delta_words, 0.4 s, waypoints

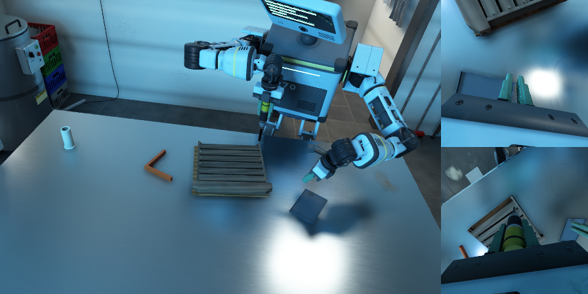R 232 715 1128, 0 100 1, 93 0 -36, 32. L 401 868 916, -36 90 24, 57 1 82, 11. Base. Camera 937, 5 63 78, 100 -7 0

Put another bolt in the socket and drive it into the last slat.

R up 1 tipaway 0 close 18 L right 34 down 26 near 30 tipnear 14 cw 1 tipright 20 B500500500
